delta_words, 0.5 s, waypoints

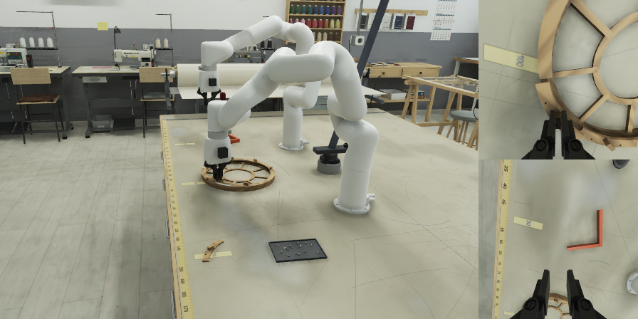R -141 414 1906, 0 100 0, 89 0 45, 24. L -71 583 1380, 0 100 0, 89 0 46, 7. Camera 645, 1 35 93, 100 -2 0

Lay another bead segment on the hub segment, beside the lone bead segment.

L down 10 away 1 tipaway 0 close 7
